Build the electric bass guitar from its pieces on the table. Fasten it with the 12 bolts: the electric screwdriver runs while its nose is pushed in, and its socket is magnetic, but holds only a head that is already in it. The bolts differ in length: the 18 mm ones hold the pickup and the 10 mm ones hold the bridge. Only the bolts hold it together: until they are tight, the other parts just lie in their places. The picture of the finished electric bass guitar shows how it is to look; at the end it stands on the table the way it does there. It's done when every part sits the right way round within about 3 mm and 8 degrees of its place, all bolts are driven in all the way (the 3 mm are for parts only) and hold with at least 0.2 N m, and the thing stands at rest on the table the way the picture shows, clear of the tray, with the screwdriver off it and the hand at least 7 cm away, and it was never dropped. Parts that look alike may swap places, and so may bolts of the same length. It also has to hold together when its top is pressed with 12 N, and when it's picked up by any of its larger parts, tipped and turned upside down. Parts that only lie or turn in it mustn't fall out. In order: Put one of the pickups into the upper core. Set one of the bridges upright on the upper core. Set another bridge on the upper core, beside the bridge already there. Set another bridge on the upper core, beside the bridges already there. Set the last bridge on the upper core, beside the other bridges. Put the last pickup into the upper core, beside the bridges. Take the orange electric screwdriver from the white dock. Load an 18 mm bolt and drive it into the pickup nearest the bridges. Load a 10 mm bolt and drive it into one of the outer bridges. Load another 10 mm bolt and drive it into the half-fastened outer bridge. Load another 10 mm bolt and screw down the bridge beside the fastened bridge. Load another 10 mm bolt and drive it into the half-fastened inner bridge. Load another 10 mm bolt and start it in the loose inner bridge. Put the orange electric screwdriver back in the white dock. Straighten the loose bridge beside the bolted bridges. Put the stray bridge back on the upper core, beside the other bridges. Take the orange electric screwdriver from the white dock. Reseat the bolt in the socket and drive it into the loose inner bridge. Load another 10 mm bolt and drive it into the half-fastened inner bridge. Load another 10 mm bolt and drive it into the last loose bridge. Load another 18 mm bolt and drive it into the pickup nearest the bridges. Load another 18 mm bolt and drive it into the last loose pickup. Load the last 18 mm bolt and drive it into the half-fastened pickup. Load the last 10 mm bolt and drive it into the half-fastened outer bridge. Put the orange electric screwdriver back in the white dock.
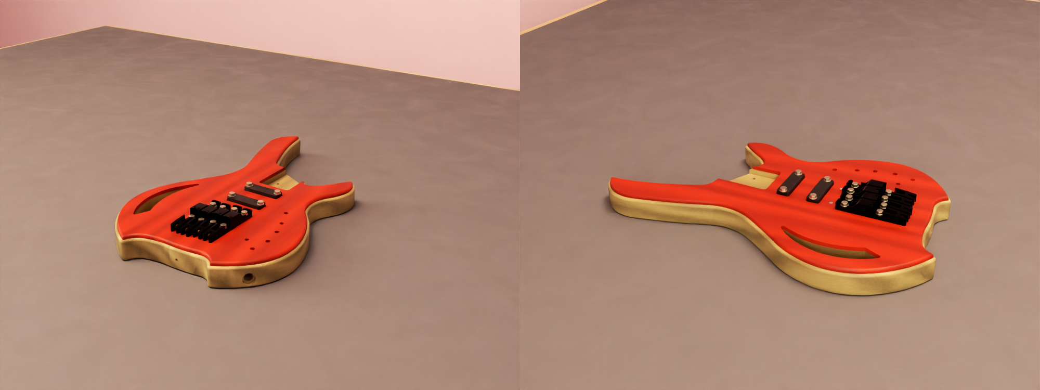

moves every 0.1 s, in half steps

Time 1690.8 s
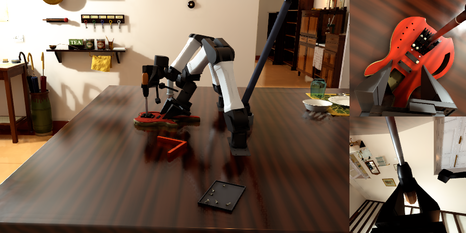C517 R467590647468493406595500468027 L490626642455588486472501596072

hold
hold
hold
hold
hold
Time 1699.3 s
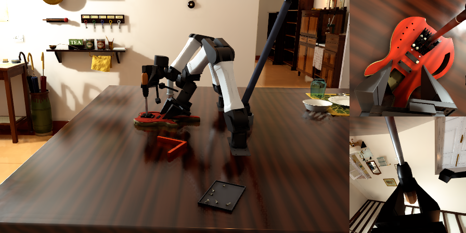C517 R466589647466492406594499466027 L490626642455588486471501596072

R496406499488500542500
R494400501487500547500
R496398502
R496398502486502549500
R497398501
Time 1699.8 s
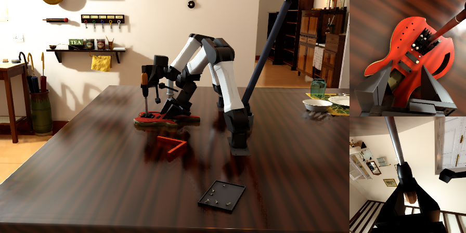C517 R466588646467492406594499467027 L490626642455588486472501596072

R497398501
hold
hold
hold
hold
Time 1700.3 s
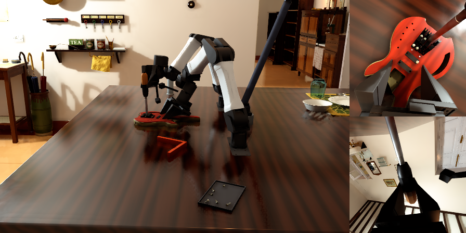C517 R466588646467493406594499466027 L490626642455588486472501596072

hold
L539554493
hold
hold
hold
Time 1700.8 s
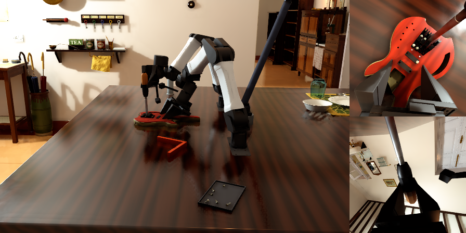C517 R466588646466493406594499466027 L490626642455588486472501596072

hold
hold
hold
hold
hold
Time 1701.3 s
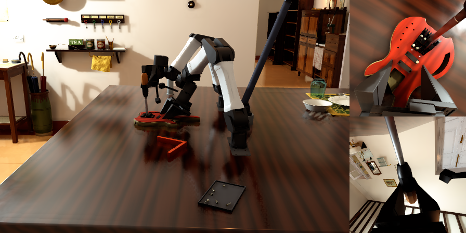C517 R466588646466493406594500466027 L490626642455588486472501596072

hold
hold
hold
hold
hold
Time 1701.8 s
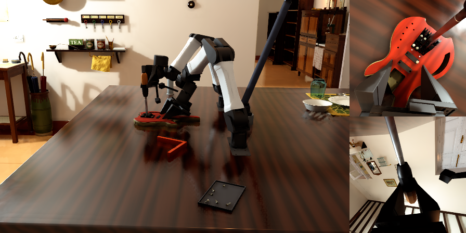C517 R466588646466493406594500466027 L490626642455588486472501596072

hold
hold
hold
hold
hold
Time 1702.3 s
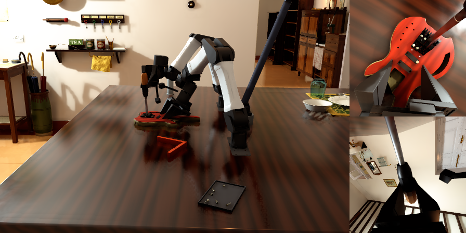C517 R466588646466493406594500466027 L490626642455588487473501596072

R497400501
R497404501485500546500
R497414501488500542500 L540554491
R498424499488500538500
R498436499490498532500
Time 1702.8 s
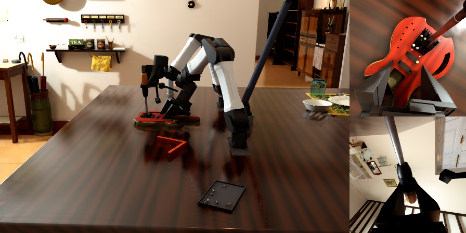C517 R466588647466493406594499466027 L490626642455588487473500596072

R500448500491498528500
R500462500494498523500
R501474498496498517500
R503484499496498512500
R504494498499496509500
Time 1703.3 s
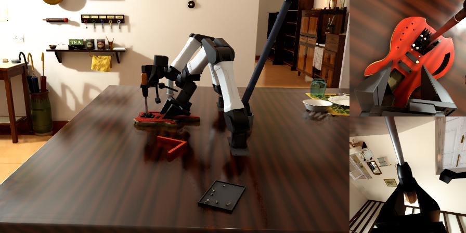C517 R466589647466493406594499466027 L490626642455588487473501596072

R506500499499496504500
R506504499
R506504499501496503500
R506504499
hold
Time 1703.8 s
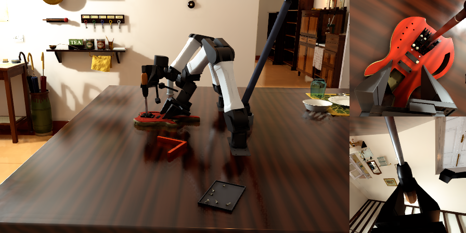C517 R466590647466493406594498466027 L490626642455588487473501596072

hold
hold
hold
hold
hold
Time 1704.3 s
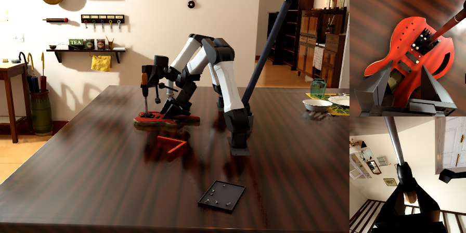C517 R466590647467493406594498467027 L490626642455588487473501596072

hold
hold
hold
hold
hold
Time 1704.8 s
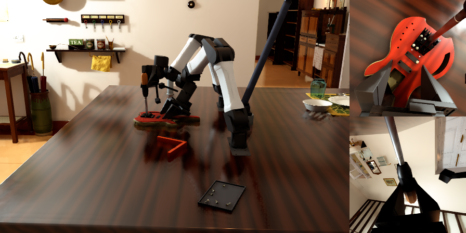C517 R466590647467493406594498467027 L490626642455588487473501596072

hold
hold
hold
hold
hold
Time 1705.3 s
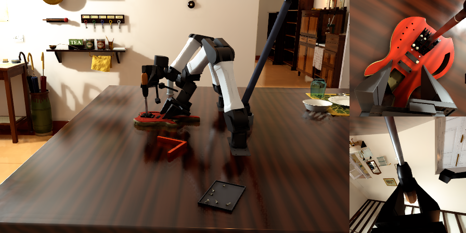C517 R466590647467493406594498467027 L490626642455588487473501596072

hold
hold
hold
hold
hold
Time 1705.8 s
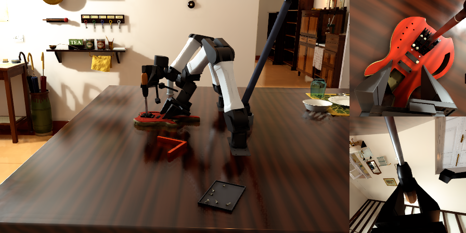C517 R466589647466493406594498467027 L490626642455588487473501596072

hold
hold
hold
hold
hold
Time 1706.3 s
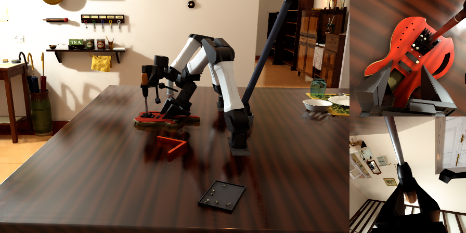C517 R466589647467493406594498467027 L490626642455588487473501596072

hold
hold
hold
hold
hold
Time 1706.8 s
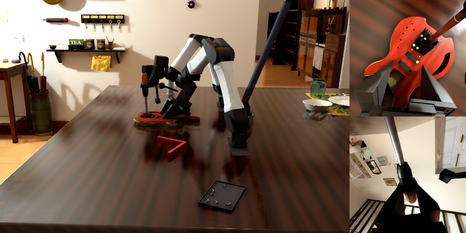C517 R466589647467492406594498467027 L490626642455588487473501596072

hold
hold
hold
hold
hold
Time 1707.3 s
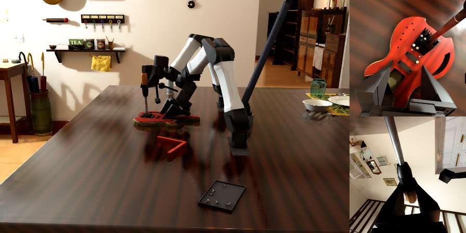C517 R466589647467492406594498467027 L490626642455588487473501596072

hold
hold
hold
hold
hold
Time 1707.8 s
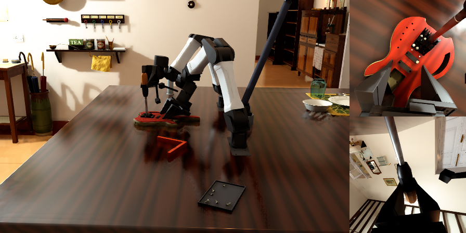C517 R466589647467492406594498467027 L490626642455588487473501596072

hold
hold
hold
hold
hold
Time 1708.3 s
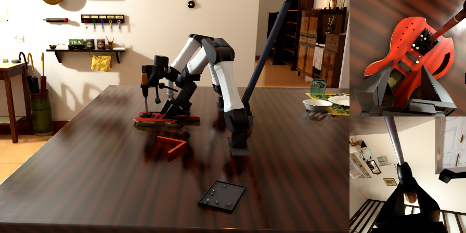C517 R466589647467492406594498467027 L490626642455588487473501596072

hold
hold
hold
hold
hold
